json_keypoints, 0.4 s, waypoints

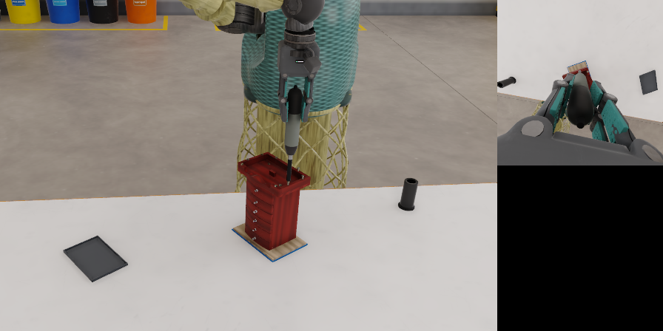R 740 -43 397, 1 0 -100, 10 -100 0, 30. Base. Camera 1823 -93 854, -87 -4 -49, -6 100 3
{"arm": {"points": [738.3, -42.2, 516.8, 737.0, -17.7, 396.7, 742.0, -67.4, 396.9]}, "base": [0.0, 0.0, 0.000]}

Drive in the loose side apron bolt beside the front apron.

{"arm": {"points": [736.5, -42.3, 515.6, 736.4, -32.7, 395.6, 738.3, -52.6, 395.6]}, "base": [-0.1, 0.0, 0.000]}
